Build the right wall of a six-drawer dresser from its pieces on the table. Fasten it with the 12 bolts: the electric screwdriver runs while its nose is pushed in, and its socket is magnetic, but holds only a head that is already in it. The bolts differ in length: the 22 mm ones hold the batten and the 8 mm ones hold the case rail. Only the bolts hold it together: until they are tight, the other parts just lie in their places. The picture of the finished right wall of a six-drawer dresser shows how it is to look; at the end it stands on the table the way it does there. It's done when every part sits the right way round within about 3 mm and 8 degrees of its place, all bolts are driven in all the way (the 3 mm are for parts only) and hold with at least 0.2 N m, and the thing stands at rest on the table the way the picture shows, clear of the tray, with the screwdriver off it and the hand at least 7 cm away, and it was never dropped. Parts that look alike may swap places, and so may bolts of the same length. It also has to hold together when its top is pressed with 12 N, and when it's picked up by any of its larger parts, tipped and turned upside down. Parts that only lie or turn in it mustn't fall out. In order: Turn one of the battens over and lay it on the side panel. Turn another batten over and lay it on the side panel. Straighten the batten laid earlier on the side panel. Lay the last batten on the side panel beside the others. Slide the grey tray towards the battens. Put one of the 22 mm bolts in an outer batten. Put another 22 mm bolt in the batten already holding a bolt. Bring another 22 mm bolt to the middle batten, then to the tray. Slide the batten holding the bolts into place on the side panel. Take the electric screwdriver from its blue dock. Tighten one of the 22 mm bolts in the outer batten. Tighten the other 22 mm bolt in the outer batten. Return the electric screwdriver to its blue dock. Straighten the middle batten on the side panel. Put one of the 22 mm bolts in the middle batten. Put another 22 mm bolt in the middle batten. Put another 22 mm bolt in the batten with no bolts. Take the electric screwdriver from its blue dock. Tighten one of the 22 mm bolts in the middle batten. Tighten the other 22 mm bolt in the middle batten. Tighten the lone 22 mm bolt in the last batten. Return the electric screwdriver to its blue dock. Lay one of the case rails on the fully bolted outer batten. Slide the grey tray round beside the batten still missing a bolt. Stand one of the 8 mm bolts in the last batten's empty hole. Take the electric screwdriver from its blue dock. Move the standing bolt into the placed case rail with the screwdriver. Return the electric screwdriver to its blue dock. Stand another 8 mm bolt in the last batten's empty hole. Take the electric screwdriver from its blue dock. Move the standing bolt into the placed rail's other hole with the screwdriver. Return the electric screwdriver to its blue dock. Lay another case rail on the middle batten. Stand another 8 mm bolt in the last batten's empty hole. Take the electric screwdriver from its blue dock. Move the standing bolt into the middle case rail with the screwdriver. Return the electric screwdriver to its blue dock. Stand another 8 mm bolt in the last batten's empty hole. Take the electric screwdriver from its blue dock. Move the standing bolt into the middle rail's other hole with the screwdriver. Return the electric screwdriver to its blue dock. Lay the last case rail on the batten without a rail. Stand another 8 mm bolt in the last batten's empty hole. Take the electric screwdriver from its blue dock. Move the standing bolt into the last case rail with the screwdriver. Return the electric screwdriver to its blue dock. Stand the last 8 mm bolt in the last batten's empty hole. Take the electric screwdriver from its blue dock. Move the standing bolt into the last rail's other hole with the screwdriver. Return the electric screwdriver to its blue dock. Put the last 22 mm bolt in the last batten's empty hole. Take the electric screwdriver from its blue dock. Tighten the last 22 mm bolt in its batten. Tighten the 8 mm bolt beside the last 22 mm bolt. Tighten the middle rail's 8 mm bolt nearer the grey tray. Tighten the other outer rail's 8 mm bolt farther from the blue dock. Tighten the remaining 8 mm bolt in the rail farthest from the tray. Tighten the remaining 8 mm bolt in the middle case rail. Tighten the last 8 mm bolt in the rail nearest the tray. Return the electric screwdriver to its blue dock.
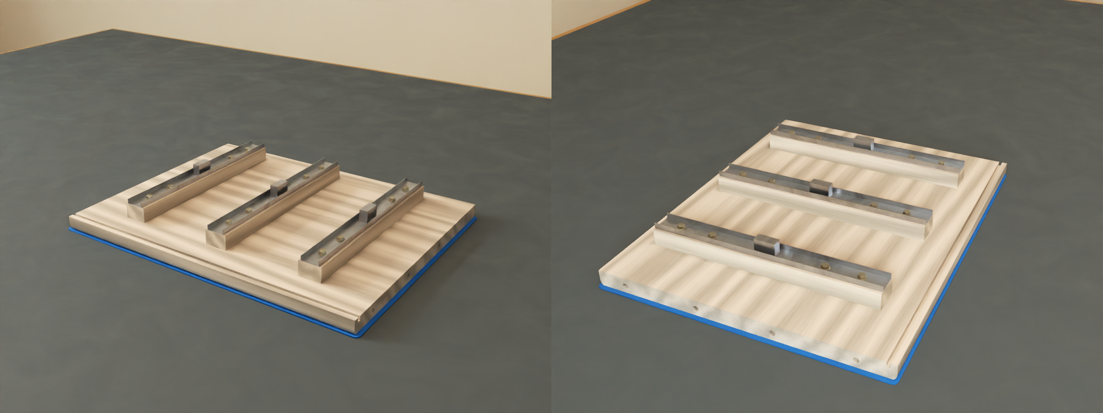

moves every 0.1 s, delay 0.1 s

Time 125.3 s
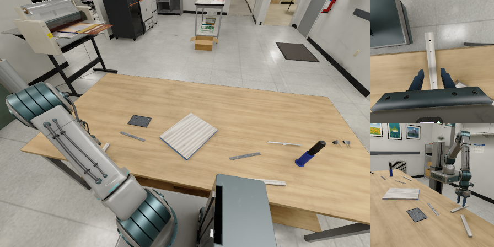C546 R371687364501600499402501520042e409561322 E420547

R500516500
R501512500
R501508500
R500505500
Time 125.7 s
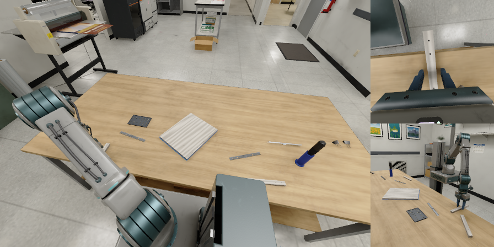C546 R371693364500600499402500521042e408564324 E420547

R500503500
hold
hold
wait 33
R500500500500500500460
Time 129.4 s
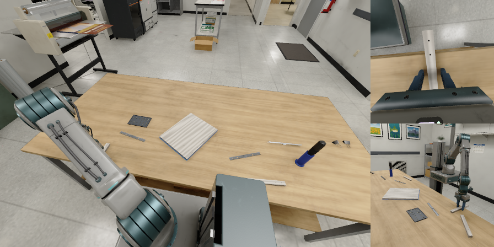C546 R371694364500600499402500521042e408565324 E420547

R500500500500500500460
R500500500500500500469
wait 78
R500499500
R500496500
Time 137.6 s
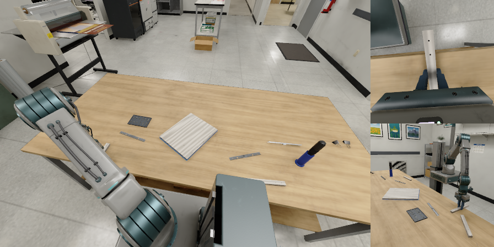C546 R371694364500600499402500521020e408565324 E420547

R501491500
R502484500
R504480502500499500500
R510480505500498499500
